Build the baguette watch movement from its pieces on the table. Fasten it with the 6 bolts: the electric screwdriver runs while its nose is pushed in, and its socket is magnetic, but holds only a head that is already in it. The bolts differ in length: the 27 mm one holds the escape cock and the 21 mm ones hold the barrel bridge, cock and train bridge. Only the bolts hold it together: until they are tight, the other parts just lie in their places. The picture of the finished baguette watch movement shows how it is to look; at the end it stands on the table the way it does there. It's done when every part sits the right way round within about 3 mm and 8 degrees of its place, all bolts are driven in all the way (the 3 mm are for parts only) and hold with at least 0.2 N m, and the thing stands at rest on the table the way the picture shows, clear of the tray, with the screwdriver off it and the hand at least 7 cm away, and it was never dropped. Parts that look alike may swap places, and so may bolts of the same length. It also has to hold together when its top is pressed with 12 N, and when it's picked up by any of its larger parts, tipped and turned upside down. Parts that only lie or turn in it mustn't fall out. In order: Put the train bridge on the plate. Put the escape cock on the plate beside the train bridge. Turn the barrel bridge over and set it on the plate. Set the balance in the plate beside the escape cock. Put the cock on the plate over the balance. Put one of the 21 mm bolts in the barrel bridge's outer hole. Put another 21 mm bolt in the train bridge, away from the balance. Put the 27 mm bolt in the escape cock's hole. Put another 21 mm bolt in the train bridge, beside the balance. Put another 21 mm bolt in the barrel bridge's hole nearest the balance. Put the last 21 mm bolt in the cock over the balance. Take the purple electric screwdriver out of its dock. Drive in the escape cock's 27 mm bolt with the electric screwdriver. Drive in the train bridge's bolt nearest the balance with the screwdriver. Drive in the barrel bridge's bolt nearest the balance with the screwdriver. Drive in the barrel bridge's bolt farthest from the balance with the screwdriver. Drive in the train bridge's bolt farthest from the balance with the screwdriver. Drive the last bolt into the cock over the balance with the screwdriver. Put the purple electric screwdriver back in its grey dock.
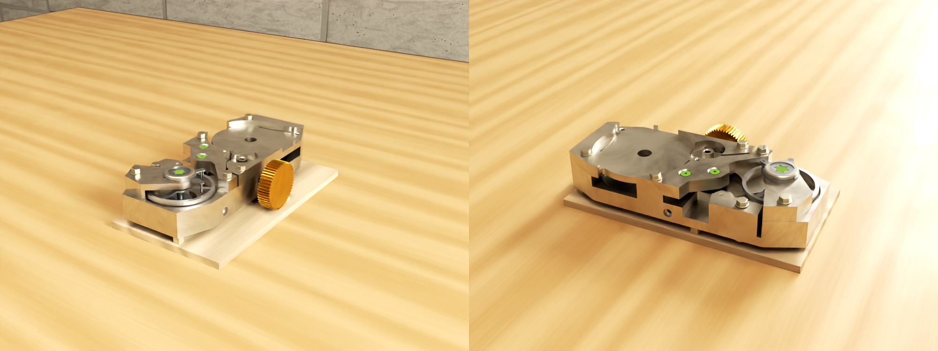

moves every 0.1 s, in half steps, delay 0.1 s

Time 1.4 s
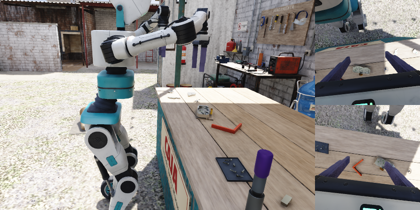C518 R552542530500600500489500599128e523496464 L506531597500600500489500599128e476487662

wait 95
R500502500 L500502500
R500510500 L500510500
R500526500e500526500 L500526500e500526500
R500540500e500544502 L500540500e500544498
R500550500e498554502 L500550500e498556498
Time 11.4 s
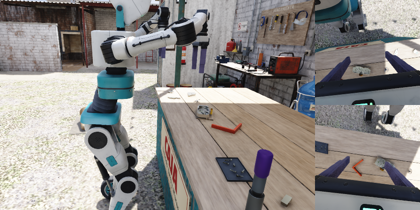C518 R552544530500600500489500599128e524499464 L506534597500600500489500599128e476489663

R500556500e498558502 L500556500e498560498
R500560500e498562502 L500560500e498564498
R500558500e496560502 L500558500e496562496
R500552500e494552502 L500552500e494556494
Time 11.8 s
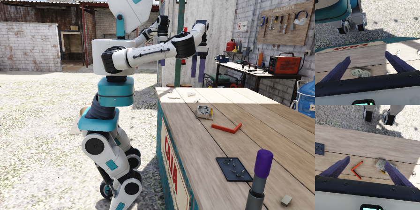C518 R552557530500600500489500599128e524512464 L506546597500600500489500599128e477502663

R500542500e492542502 L500540500e492548492
R500528500e492530502 L500528500e492534492
R500512500
hold
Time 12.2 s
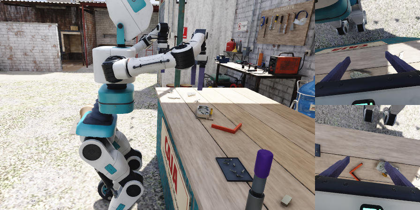C518 R552566530500600500489500599128e524521464 L506555597500600500489500599128e476511663

hold
hold
hold
hold
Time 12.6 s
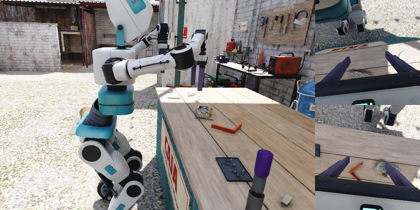C518 R552566530500600500489500599128e524521464 L506555597500600500489500599128e476511663

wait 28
R500502496 L502502504500500500460
R499506484e493492482 L507512520500500500460
R502512468e486484465 L514524537500502500460
R505520446500500498500e477484445 L523534557500504500500
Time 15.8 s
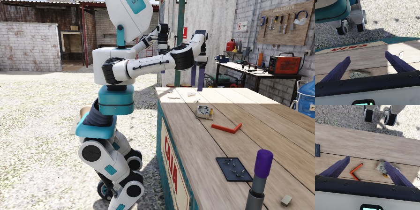C518 R552567528500600500489500599128e523520462 L506557599500600500489500599128e475513664

R507528430500500496500 L530544573500508500460
R510532419502500496500 L532550583500512500460
R514532417502500496500e470520429 L532552586502516500479
R512530419 L532552586502516498500
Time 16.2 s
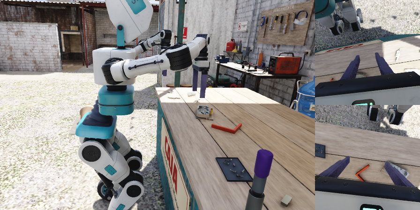C518 R554573514503600501489499599128e518521448 L512566614500600499495501600047e468522671

R508524429500500498500 L534554584502516498500
R505518448498500498500 L534556584502516498500
R504512468 L534556582502518500500
R501506486 L534560582502518500500
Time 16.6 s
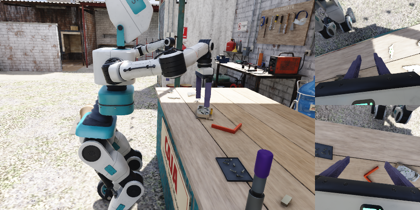C518 R556578499505600501489499599128e512525436 L519578633500600500508500600046e460530675

L534564582502516498500e482514507
L534564578502516498500
L534564576502516498500
L534568574500516498500
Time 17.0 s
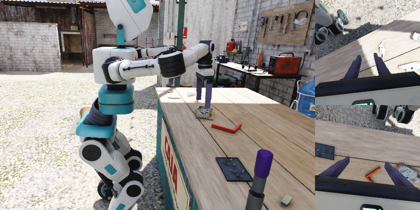C518 R556579497505600501489500599128e511524435 L527591651499600500521500598046e457534677

L532572571500514498500
L525576561502510498500
L518576545
L509562522502502498500
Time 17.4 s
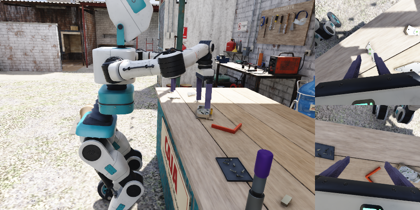C518 R556579497505600500489500599128e511525435 L533607666499600500530500595046e459538676

L504542506
L502518500
hold
L500500498
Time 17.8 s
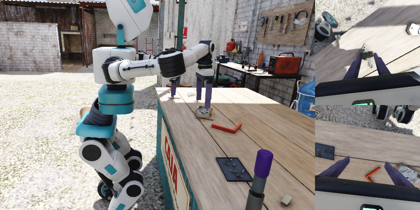C518 R556579497505600500489500599128e511524435 L534617669500600500532500595046e460541676

hold
L500500500
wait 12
L500502500
L500512500
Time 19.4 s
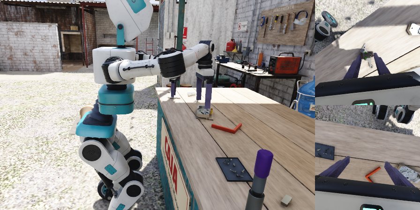C518 R556579497505600500489500599128e511524435 L534617669500600501531499595046e459541676

L500520498
L500520498
L500516500
L500512502
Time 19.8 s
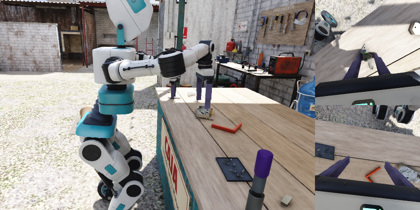C518 R556579497505600500489500599128e511524435 L534620669500600500531499595046e460541676

hold
L500502500
L500502500500500498460
L500500500500500498460
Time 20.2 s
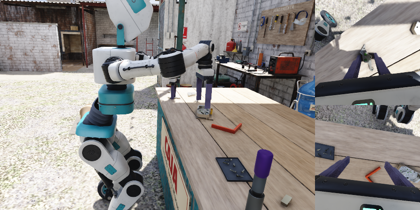C518 R556579497505600500489500599128e511524435 L534622669500600501531499595046e460542676

L500500500500500500460
hold
L500500500500500500460
hold
